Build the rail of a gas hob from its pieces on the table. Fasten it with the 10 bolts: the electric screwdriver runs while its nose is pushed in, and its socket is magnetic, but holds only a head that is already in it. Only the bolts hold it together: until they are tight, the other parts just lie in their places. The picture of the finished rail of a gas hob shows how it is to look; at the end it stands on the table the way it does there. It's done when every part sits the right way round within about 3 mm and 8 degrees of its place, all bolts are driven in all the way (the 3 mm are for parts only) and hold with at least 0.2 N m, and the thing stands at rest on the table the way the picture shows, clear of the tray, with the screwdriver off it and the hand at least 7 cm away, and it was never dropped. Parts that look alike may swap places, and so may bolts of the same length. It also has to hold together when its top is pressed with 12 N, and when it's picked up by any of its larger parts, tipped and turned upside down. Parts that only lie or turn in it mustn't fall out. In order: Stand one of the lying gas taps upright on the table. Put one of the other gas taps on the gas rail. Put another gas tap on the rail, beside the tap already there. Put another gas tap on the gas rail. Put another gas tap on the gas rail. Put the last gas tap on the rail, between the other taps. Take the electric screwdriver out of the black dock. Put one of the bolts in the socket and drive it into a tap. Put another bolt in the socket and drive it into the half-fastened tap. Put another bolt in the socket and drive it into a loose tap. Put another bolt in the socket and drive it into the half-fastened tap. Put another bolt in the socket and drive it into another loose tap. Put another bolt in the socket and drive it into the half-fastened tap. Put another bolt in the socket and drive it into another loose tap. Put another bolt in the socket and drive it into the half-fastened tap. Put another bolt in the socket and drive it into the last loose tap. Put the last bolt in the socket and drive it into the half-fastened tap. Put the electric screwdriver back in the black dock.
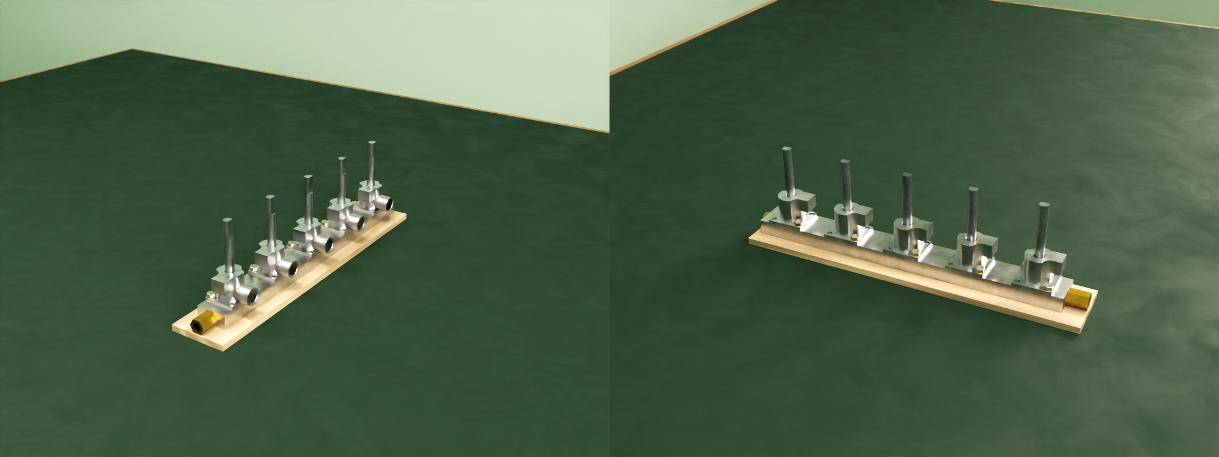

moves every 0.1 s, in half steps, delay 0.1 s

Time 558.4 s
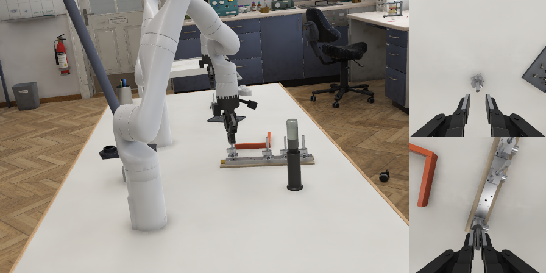C518 R511632639500600499519499402010e483495593 L498627830500600499504499400028e452505781

hold
hold
L500500500
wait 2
R500500500500498500500
hold
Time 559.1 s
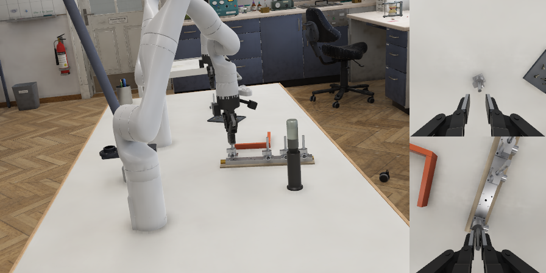C518 R511632639500600499519499402010e483495593 L498627830500600499504499400028e453505781

hold
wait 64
R502502500500502500500 L500506498
R502506498500504500500 L500514496
R502508498500504502500 L500532496500498500500
R502510498 L500546496
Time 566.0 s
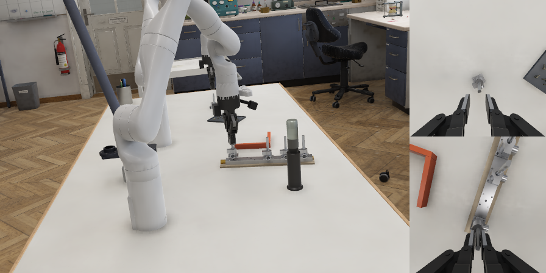C518 R511633639500600499518499402010e483496593 L498629830500600499504499400028e453506782

R502510500500502500500 L500552496
R498508500 L502546496
R498506500 L500530498
R500504500 L500518498502500498472
L500508500
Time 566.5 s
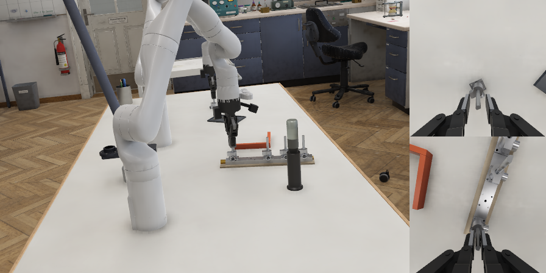C518 R511635638499600499517499401010e484497594 L498640829500600499505499400028e455510785

R502502500
hold
hold
hold
hold
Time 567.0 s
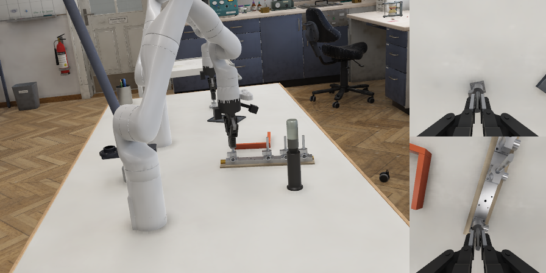C518 R511635638499600499517499401010e484497594 L498640829501600500505500400008e455510785

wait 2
L500494500
L500484500
L500466502
L500452500
L500452500
L500464500
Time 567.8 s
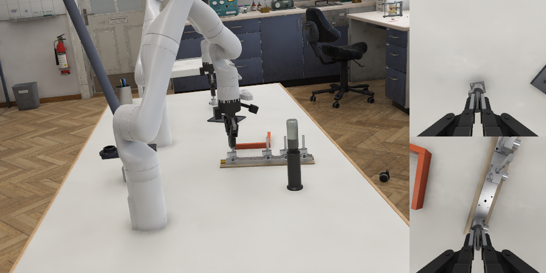C518 R511635638499600498517499401010e484497594 L498632829501600501505500400008e453506781

L498482500
hold
L500498500
hold
hold
Le537490482
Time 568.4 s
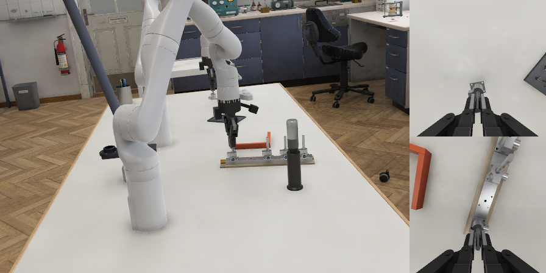C518 R511635638499600499517499401010e484497594 L498629829501600500505500400008e453505781

hold
L502498500500500500500
hold
hold
hold
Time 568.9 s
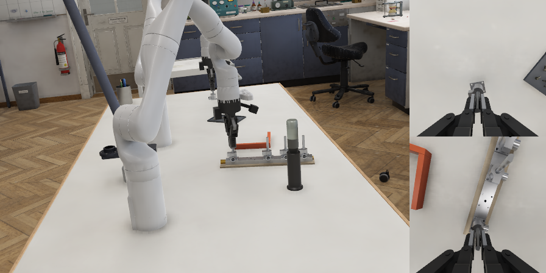C518 R511635638499600498517499401010e484497594 L498629829500600500505500400008e457504778

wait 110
R500500500
hold
hold
hold
hold
hold
hold
hold
hold
hold
hold
hold
hold
hold
hold
hold
hold
hold
hold
hold
hold
hold
hold
hold
hold
hold
hold
hold
hold
hold
hold
hold
hold
R500500500500500500518
L502498492500498500500
L507498478500496500500
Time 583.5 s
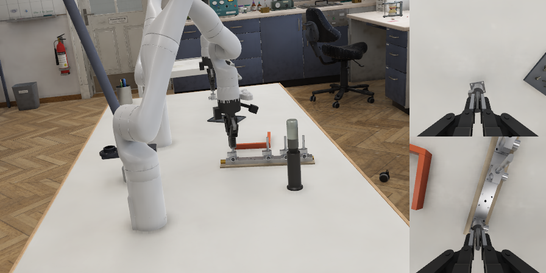C518 R511635638499600499517499401018e484497594 L498629829500600500506500400008e458504778

L516498463500494500500
L523500447500490500500
L527500429500486500500
L530498415502486500500
R500494500 L532500405502484500500
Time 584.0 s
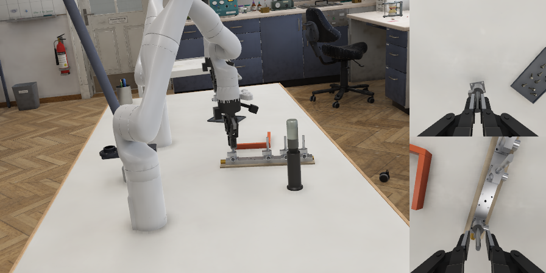C518 R511635638499600499517499401028e484497595 L503629815501600500514500401008e462498769

R500486498 L535500404500482500500
R504474498 L537498402498482500500
R508464498500498500500 L537496404500482500500
R514452497502494500500 L539496402500482500500
R520448493500488500500 L537498398500482500500
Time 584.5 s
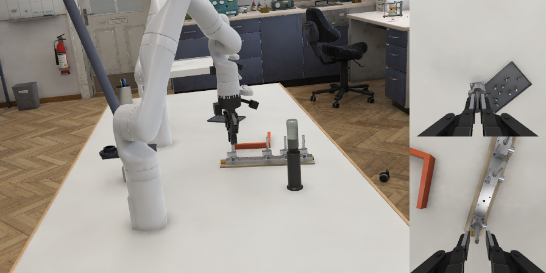C518 R512629638500600499518499402028e482494590 L513629790500600500530500405008e469492755

R528442491500484500500 L531498393500482500500
R535442488500480502528 L527500389500482500500
R545444482500476500500 L525498391500482500500
R551448478498470500500 L525500391498480500500
R555446477500468500500 L523502391498480500500
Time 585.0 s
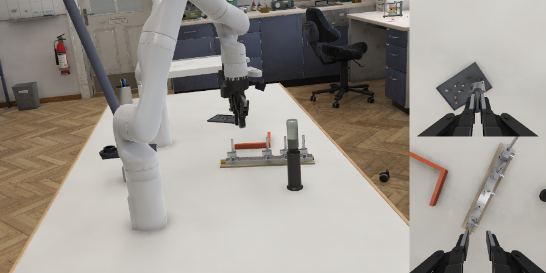C518 R521614634500600499535499406052e484490581 L521628762500600501546501411008e475488740

R557446471500468500500 L521504391500482500500e516494453
R556454467500468502500 L519502393500482500500
R552458464500466502500 L515500391500482500500
R550460458500464500500 L513500390500482500500
R546462456500464500500 L513500392500482500500
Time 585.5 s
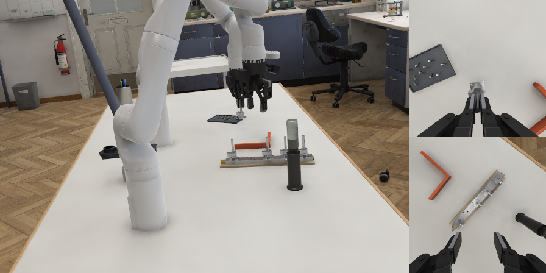C518 R536601626500600499562500422056e487489573 L526629733500600501561501421008e479486726

R544466450500464500500 L513498396498482500500
R541472448500462500500 L511496398498482498500
R537478448500462500500e514498461 L507496400500482498500
R531484443500462500500e520500453 L501496398500482500500
R527490435500460500500e521500441 L501496394500482500500
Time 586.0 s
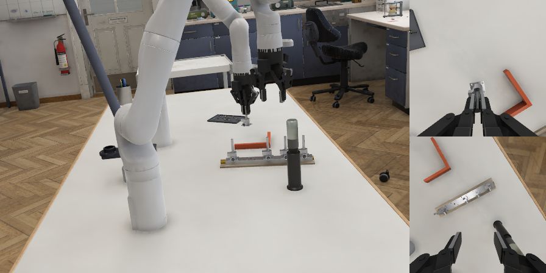C518 R546593613500600500585500448056e491488562 L529629705501600501574500433008e482486712

R521494429500460500500e517500435 L501496392500482500500
R517500427500460500500e511500436 L499496394500482502500
R513504427500462500500 L499496398498482500500
R511506430500464502500 L495498396498482500500
R509508436500468502500 L493500392500482500500
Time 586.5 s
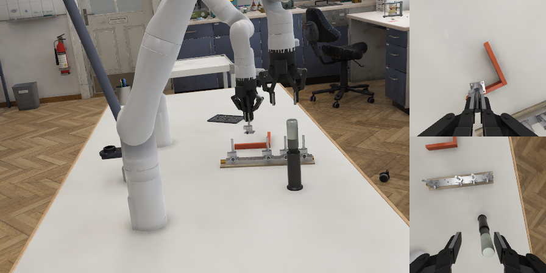C518 R551593594500600500598500482056e492487547 L529628678501600501584500446008e483488698

R506510448500472500500 L493498392500482500500
R504508460500478500500 L491496393500482500500
R503504472500486500500 L491498397498484500500
R503502478498492500500 L492500406500486500500e508518450
R500500490 L494506422500486500500
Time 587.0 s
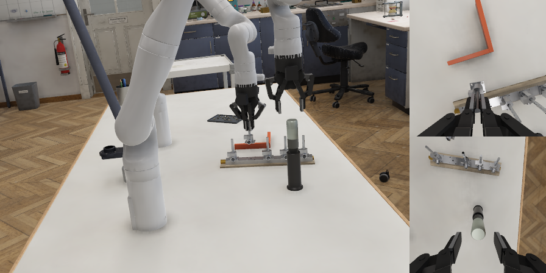C518 R553595583500600500600500503056e491487542 L527627650500600501592500460008e484492682

R500500496500498500500 L491514436500488500500
L494518456498492500500
L497518470498496500500
L501514484
L498512494
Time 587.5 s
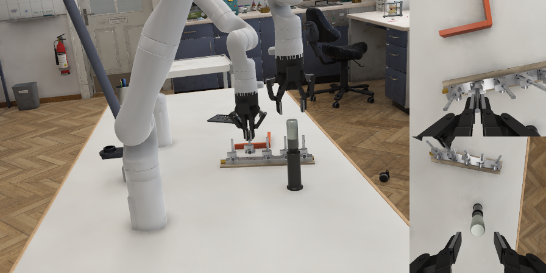C518 R553595582500600500600500504056e491487542 L526631636500600501595500468008e486495674

L500508500
hold
hold
hold
hold
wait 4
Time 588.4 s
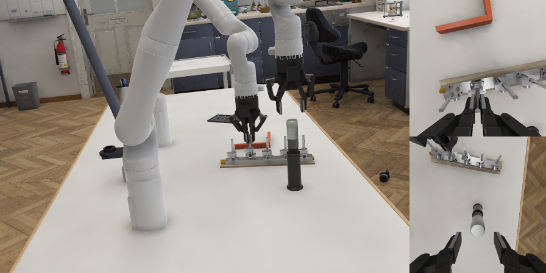C518 R553595582500600500600500504056e491487542 L526632636500600501595500468008e487496674

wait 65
R500506500 L500502500500498500500
R498516498 L500506502
R498532498 L500510502502498500500
R500544498 L500512502
R500552500 L500510498500498500500
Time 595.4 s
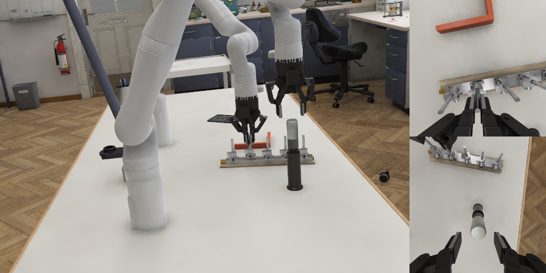C518 R553599582500600500600500504056e493488542 L526634636500600502595500469008e487497673

R500554500 L500508500
R500546502 L500506500
R500536502 L500504502
R500524500
R500514498500500500460 L500502500
